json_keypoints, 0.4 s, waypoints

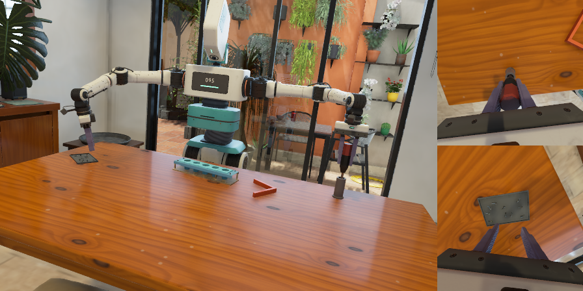R 473 -468 61, -18 11 -98, -75 -66 6, 62. L 289 706 162, 0 0 -100, 2 -100 0, 35. Base. Camera 1725 634 500, -92 -32 -23, -35 93 10
{"right": {"points": [495.3, -481.2, 178.1, 503.9, -440.5, 58.3, 442.8, -494.5, 63.5]}, "left": {"points": [288.4, 705.4, 282.3, 289.0, 678.3, 162.2, 288.1, 733.3, 162.4]}, "base": [0.0, 0.0, 0.000]}

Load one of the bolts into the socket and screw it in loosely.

{"right": {"points": [515.9, -473.2, 179.3, 531.3, -467.3, 58.7, 492.0, -473.3, 60.0]}, "left": {"points": [290.3, 696.8, 355.6, 290.6, 687.1, 235.6, 290.3, 707.1, 235.6]}, "base": [-0.1, 0.0, 0.000]}
